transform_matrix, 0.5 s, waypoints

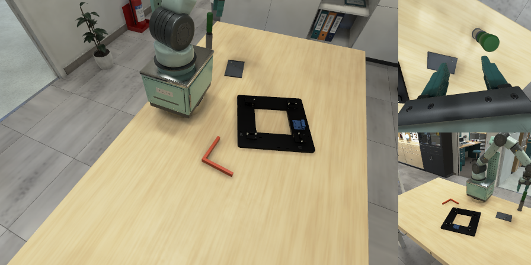R -8 428 262, -7 -5 -100, -58 82 0, 62. Camera 394 -654 743, -26 55 -79, 91 42 -1
matrix: -0.815 -0.576 -0.065 -0.008 -0.573 0.818 -0.051 0.428 0.082 -0.004 -0.997 0.262; gripper: 0.062

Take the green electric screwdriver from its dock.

matrix: -0.795 -0.607 0.000 -0.062 -0.607 0.795 0.001 0.456 0.000 0.001 -1.000 0.252
